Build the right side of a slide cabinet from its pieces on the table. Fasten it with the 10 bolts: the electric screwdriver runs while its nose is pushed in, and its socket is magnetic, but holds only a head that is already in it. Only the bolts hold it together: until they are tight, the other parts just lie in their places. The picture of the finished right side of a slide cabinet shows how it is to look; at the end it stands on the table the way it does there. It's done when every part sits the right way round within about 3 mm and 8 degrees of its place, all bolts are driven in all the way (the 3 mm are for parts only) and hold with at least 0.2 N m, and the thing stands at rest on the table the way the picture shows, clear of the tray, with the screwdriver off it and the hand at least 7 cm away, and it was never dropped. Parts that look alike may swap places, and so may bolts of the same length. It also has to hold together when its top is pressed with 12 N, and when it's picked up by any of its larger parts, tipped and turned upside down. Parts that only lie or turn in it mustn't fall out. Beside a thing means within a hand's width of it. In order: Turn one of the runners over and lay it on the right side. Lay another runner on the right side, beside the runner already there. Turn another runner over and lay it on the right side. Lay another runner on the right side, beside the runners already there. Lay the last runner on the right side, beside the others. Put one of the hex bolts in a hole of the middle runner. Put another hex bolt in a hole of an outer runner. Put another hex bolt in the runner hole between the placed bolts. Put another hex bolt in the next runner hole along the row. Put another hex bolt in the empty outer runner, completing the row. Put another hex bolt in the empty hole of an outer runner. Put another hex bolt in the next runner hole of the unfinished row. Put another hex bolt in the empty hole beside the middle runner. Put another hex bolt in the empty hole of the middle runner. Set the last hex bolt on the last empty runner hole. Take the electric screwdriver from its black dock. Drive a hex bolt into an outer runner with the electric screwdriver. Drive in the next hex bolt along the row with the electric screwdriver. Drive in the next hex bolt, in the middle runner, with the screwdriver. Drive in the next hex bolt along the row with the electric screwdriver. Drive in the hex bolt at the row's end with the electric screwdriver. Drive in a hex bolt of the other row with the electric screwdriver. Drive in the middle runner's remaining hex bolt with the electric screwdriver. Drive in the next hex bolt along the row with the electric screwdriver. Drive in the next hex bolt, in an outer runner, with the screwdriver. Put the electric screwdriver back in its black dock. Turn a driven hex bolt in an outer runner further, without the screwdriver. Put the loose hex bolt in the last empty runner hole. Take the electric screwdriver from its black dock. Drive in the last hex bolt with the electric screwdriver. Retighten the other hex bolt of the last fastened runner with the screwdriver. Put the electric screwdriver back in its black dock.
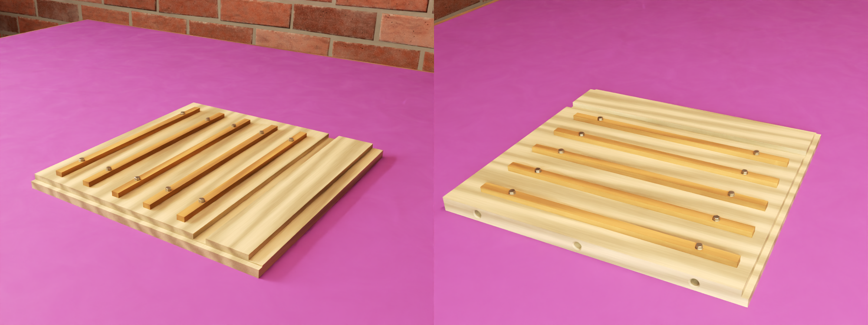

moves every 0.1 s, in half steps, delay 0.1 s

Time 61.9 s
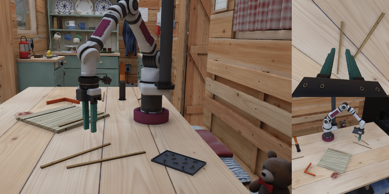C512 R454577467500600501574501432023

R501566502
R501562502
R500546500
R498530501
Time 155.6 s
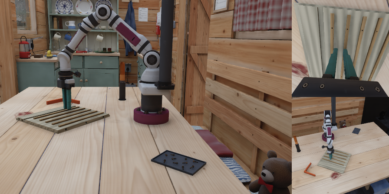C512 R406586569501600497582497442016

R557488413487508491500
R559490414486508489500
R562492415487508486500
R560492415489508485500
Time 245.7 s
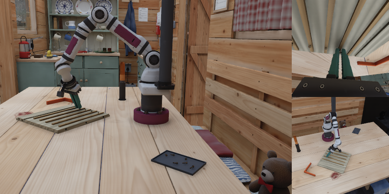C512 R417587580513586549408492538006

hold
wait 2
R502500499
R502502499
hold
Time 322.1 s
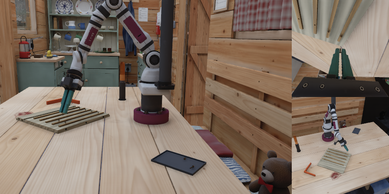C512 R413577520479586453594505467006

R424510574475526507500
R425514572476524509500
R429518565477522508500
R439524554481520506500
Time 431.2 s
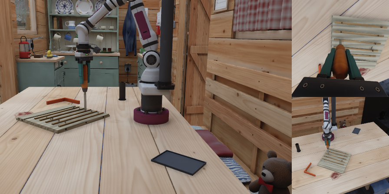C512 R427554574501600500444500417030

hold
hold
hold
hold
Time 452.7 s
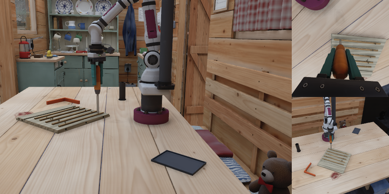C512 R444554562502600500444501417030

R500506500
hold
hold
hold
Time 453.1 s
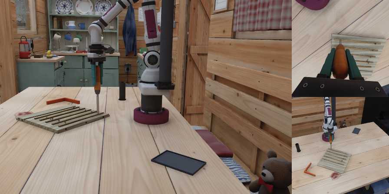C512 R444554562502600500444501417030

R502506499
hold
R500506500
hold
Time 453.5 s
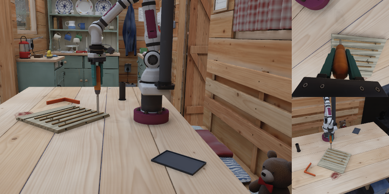C512 R445554562502600500444501417030

hold
hold
hold
hold
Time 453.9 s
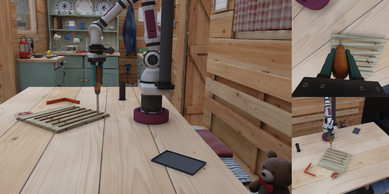C512 R444554562502600500444501417030

hold
R502506499
hold
hold
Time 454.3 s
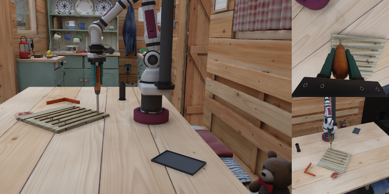C512 R444554562502600500444501417030

hold
hold
hold
R500506500
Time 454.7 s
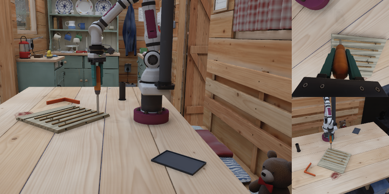C512 R444554562502600500444501417030

hold
hold
hold
hold
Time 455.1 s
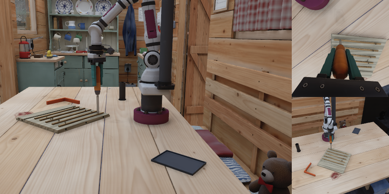C512 R444554562502600500444501417030

hold
hold
hold
hold
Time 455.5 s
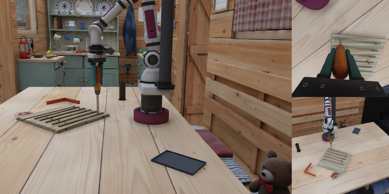C512 R444554562502600500444501417030

R500506500
hold
hold
hold
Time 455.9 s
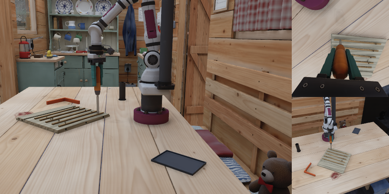C512 R444555562502600500444501417030

hold
hold
hold
R502506499
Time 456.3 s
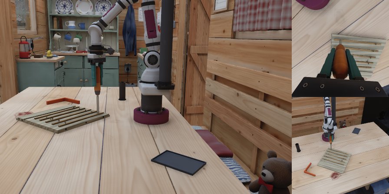C512 R444555562502600500445501417030

hold
hold
hold
hold
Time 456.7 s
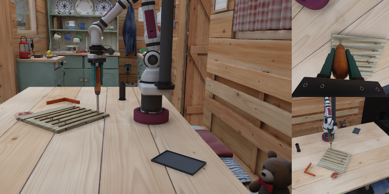C512 R444555562502600500444501417030

hold
R500502500
R498500501
R498496501
R498496501
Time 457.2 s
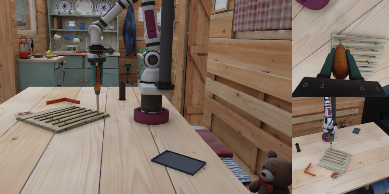C512 R444554562502600500444501417030

R498496501
R498494501
R500492500
R500490500
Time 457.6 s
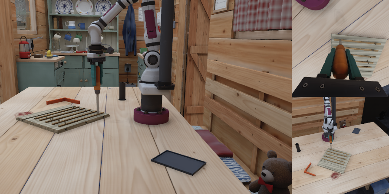C512 R444554562502600500444501417030

R500490500
R500490500
R497490499
R492486497
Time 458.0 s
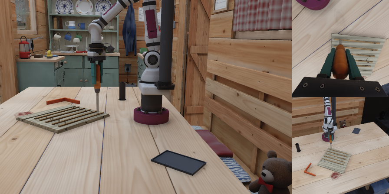C512 R444552562502600500444501417030

R480484496
R465486492
R451492489
R437494487
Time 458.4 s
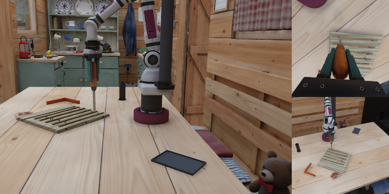C512 R439549561502600500444501417030

R430494486
R427494485
R427496485
R429496484
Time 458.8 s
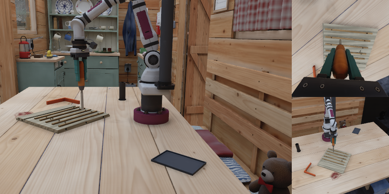C512 R425549558503600500444502417030

R429496484
R429496484
R428498482
R428500482
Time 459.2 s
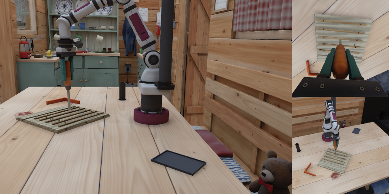C512 R410548554503600500444502417030

R426500483
R426500483
R426502483
R427504485
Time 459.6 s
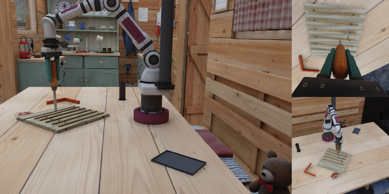C512 R395548551503600500444502417030

R432502487
R442500489
R457500493
R472502497
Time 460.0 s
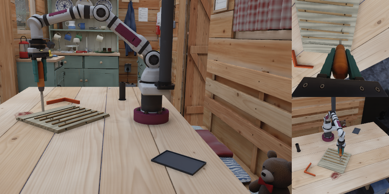C512 R382549548503600500444501417030

R486500498
hold
R497498499
hold
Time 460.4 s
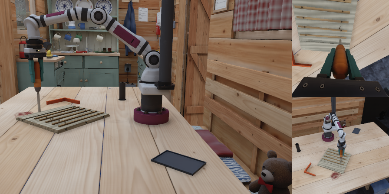C512 R380549548502600500444501417030

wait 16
R501496502
hold
hold
hold
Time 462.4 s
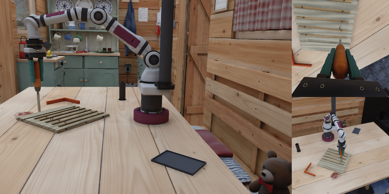C512 R380549548502600500444501417030

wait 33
R498498501
hold
hold
hold
R502500499
hold
R500498500
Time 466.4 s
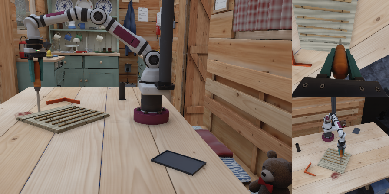C512 R379549548502600500444501417030

hold
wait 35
R504498505
R510498508
R521498517
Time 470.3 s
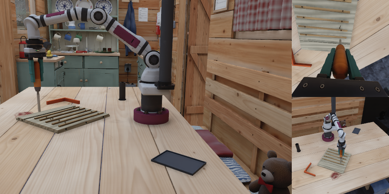C512 R380549548502600500444501417030

R531498525
R542498534
R547496540
R553494544
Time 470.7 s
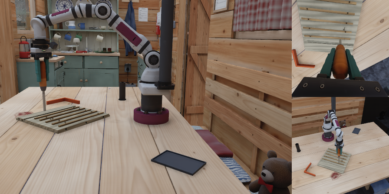C512 R386549553501600499444500417030

R552494542
R547498536
R537500529
R525502517
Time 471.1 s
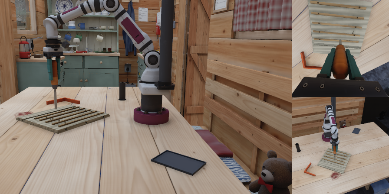C512 R396549562501600499444500417030

R513502509
R504504505
R501506502
R500510500
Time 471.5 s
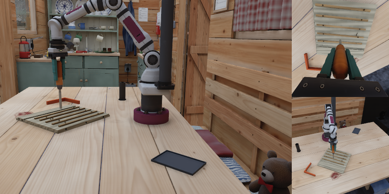C512 R399550564502600500444501417030

R500514500
R500516500
R500516500
R500512500
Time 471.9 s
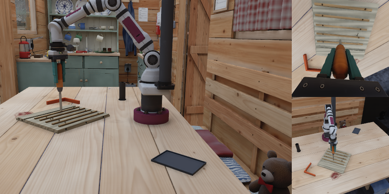C512 R399553564502600500444501417030

R500508500
R500504500
R498500501
hold
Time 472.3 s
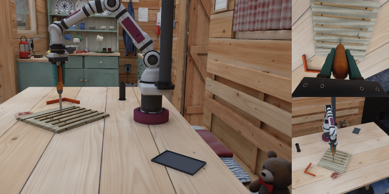C512 R399555564502600500444501417030

R496498502
R496498502
R496498502
R495498502
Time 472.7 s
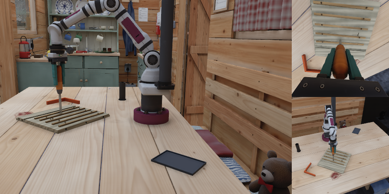C512 R399555565502600500444501417030

R495500502
hold
R498498501
hold
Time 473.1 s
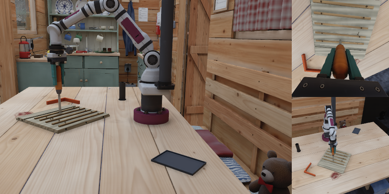C512 R398555565502600500444501417030

R498498501
R500498500
R502496499
R504490498
R504484498
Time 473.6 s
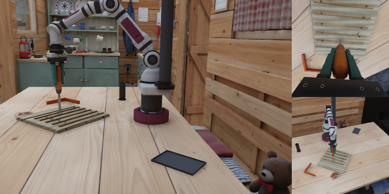C512 R398555565502600500444501417030

R502478499
R500476500
R500478500
R498482501
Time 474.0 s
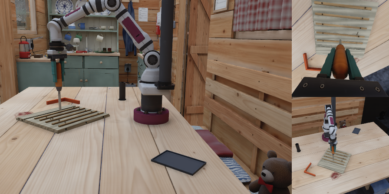C512 R398551565502600500444501417030

hold
R500496500
hold
hold
hold
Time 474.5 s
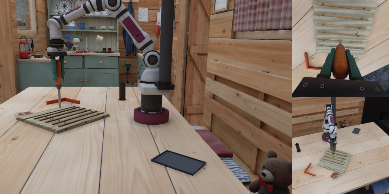C512 R398549565502600500444501417030

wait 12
R497498499
R494498496
R488498488
R477498478
R467496471
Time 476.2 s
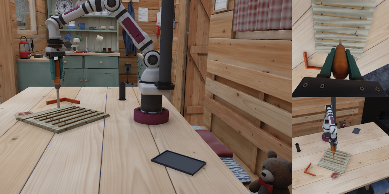C512 R396549563502600500444501417030

R459496464
R454498457
R451500456
R455500459
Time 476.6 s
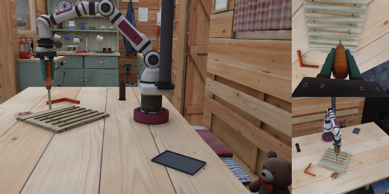C512 R388548555503600500444501417030

R462500465
R471500474
R481500482
R490500492
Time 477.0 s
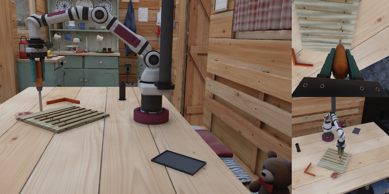C512 R380549549502600500444501417030

R495500498
hold
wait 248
R502498499
R507498497
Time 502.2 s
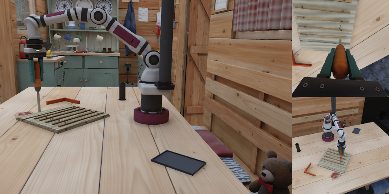C512 R380549548502600500444501417030

R515498489
R526496479
R533496476
R534498478
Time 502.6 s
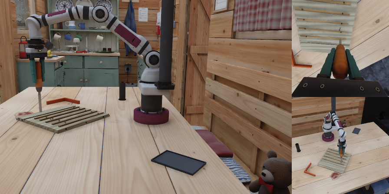C512 R383549546502600500444501417030

R527500483
R517498490
R508498494
hold
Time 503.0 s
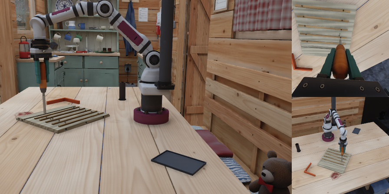C512 R388549542502600500444501417030

hold
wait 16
R502500499
R504504498
R505506496
